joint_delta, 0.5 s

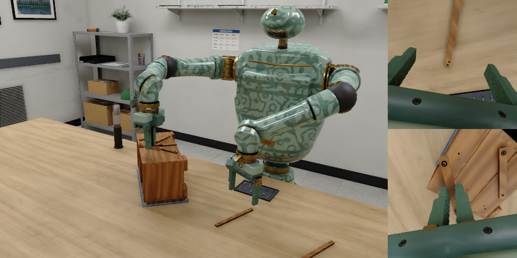R joints 104 33 -99 66 -116 104 88, 612 -262 213, 0 0 -100, -100 -2 0, 10. L joints 100 12 -117 79 118 -74 62, 522 53 81, 0 -2 -100, -41 -91 2, 103. Torso joints 300. Base. Camera 1435 420 626, -81 -50 -32, -53 85 2

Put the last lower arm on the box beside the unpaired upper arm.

R500500500500500500500490 L499487492483512493534497
